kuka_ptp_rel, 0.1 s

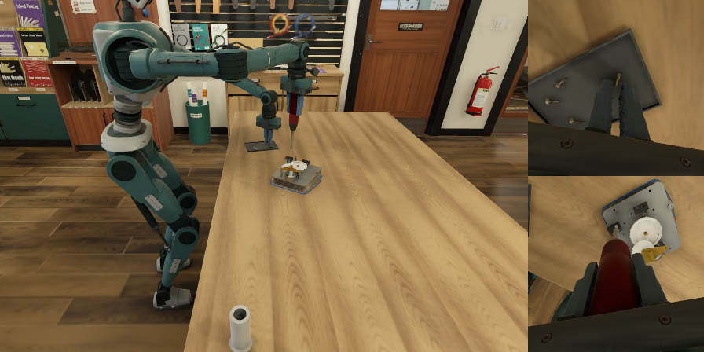R joints 93 32 -91 69 -88 91 6, 574 -205 256, 0 1 -100, 53 -85 -1, 36. L joints 70 8 -96 53 79 -72 -82, 545 56 27, 0 0 -100, 77 -64 0, 9. Torso joints 428. Base. Camera 204 -1240 605, 21 84 -50, 97 -23 1

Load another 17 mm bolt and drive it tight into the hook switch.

R: GRIP(0.3)
L: PTP_REL {A1 -0.24, A2 -0.09, A3 -0.01, A4 -0.28, A5 -0.10, A6 0.21, A7 -0.13}
L: GRIP(9.6)
